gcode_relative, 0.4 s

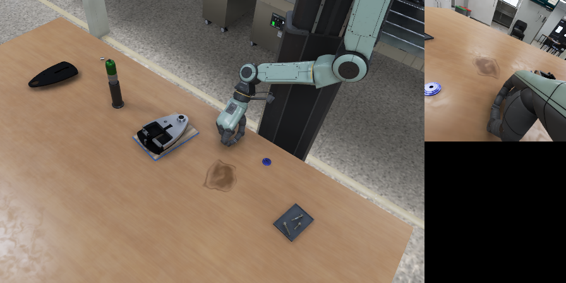R 140 -243 -1, 14 18 -97, 77 -64 -1, 1, tips 22 42 128, 24 70 130, 8 53 78, -13 51 69. Base. Camera 973 -292 998, -63 -3 -77, -13 99 7

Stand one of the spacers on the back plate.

G91 G1 X-0.6 Y-0.6 Z20.6 A5.0 B8.7 C1.3 S0.6
